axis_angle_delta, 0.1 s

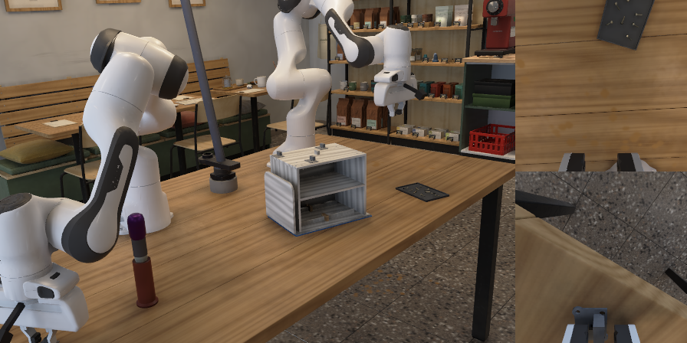R 426 -820 780, 0 0 -100, -85 -53 0, 20. L 431 439 1008, 0 0 -100, -7 -100 0, 24. Camera 1325 -1063 1343, -70 65 -30, 69 72 -6

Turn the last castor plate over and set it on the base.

right position: 0.0 0.0 0.0; gripper: 0.0
